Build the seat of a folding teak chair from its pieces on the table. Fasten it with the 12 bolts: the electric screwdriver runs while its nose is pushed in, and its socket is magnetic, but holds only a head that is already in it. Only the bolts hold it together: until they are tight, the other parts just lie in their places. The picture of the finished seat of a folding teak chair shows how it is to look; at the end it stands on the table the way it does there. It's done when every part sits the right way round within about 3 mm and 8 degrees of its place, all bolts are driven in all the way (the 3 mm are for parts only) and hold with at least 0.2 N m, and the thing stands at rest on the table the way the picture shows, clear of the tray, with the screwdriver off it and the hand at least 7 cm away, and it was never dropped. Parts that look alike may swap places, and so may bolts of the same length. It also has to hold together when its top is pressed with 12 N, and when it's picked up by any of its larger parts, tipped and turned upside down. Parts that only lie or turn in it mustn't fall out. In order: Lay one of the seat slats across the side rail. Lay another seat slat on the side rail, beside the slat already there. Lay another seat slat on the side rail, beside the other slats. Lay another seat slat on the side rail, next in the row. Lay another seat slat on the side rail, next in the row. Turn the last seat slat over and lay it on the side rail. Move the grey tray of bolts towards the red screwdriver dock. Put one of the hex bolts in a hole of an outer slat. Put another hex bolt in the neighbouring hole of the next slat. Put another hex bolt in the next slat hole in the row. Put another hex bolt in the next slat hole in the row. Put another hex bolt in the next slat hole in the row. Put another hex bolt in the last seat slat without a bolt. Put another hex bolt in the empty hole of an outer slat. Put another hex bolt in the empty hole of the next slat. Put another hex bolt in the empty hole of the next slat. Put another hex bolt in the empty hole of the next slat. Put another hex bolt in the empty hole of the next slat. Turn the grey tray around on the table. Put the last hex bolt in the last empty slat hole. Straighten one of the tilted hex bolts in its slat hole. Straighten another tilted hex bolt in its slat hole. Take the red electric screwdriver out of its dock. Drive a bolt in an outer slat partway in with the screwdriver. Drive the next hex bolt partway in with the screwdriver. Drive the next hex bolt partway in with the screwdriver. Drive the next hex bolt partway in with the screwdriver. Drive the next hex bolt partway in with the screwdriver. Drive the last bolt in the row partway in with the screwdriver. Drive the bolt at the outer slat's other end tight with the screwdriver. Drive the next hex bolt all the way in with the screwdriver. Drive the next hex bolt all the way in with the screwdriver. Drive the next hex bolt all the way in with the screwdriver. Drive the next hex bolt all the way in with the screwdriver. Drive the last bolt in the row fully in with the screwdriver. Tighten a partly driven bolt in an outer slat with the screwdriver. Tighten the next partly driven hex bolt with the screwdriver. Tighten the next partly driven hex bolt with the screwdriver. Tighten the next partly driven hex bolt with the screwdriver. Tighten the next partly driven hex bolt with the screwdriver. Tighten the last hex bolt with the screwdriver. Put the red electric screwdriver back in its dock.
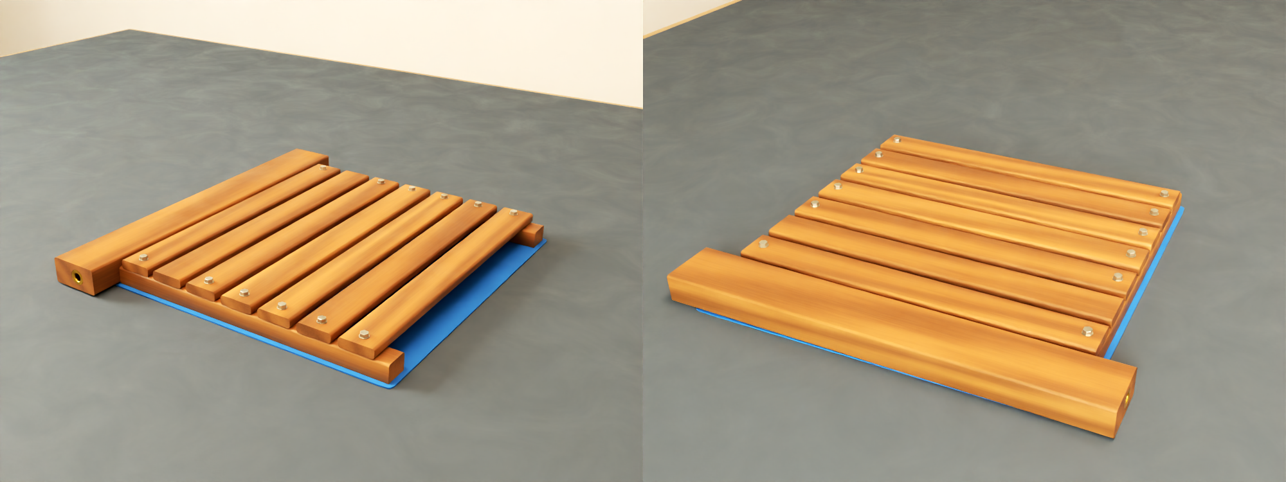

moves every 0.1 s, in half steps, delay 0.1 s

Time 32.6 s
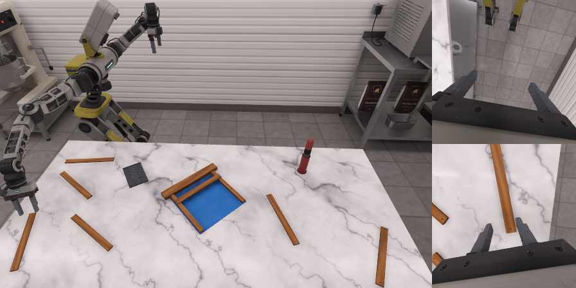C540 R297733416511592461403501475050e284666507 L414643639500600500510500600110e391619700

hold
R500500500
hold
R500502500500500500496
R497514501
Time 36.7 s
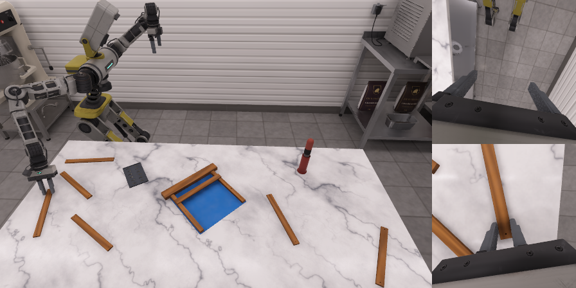C540 R299742451509591461403500477026e264652524 L413642639500600500510500599110e391620700

R503504525
hold
hold
hold
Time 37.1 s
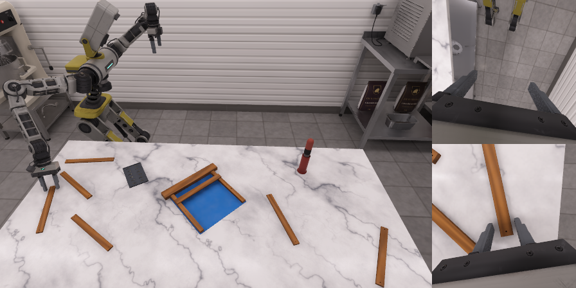C540 R299743456509591460403500477044e265646524 L414643639500600500510500600110e391620700

hold
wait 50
R500500500500500500505
R499490497e508484497
R500472496502500501497e512466496
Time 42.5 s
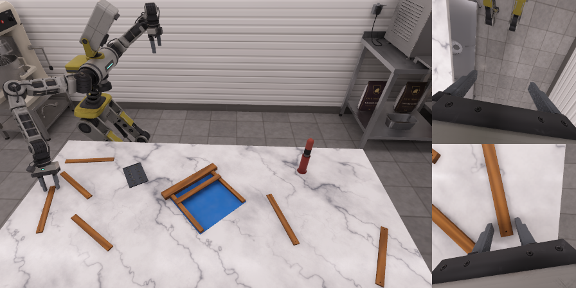C540 R299743456509591460403500477049e265646524 L414643639500600500510500600110e391620700

R503466477514500504500
R508472454527500507500
R516480442536500508504
R516484442537500509500
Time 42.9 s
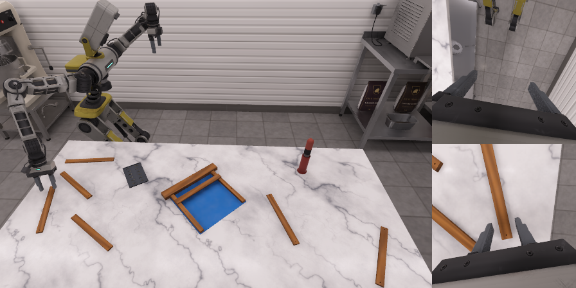C540 R300737450506595470403499477046e270643520 L414643640500600500510500600110e391619700

R514486445536500508500
R509490456527500507500
R506492470519500506500
R501494483
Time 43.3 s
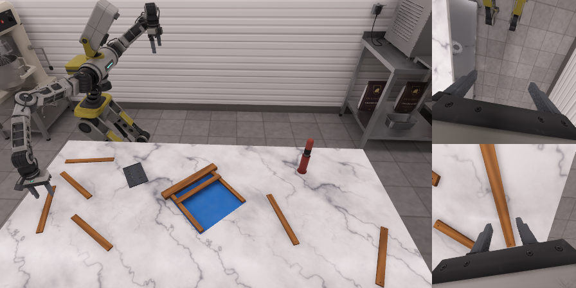C540 R303734439501600496403500477050e286653506 L414643639500600500510500600110e391619700

R499498493502500501500
hold
hold
hold
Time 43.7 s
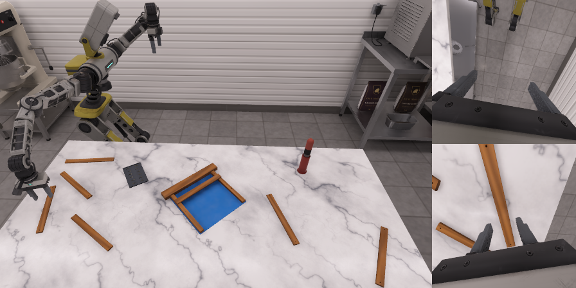C540 R304733437500600500403500476050e291655504 L414643639500600500510500600110e391619700

hold
R500508500500502500495
R500526500
R500536500500500500496
R501534498
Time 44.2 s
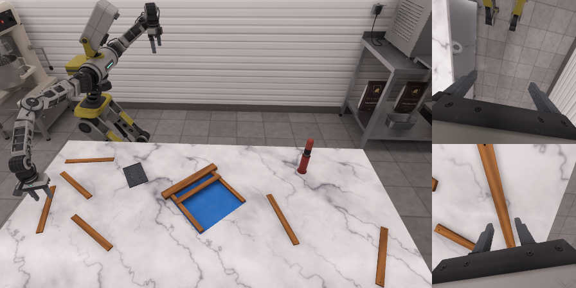C540 R303736437500600500403500477045e291656503 L414643639500600500510500600110e391619700

R500528500500500500496
R500522500
R500516500
hold
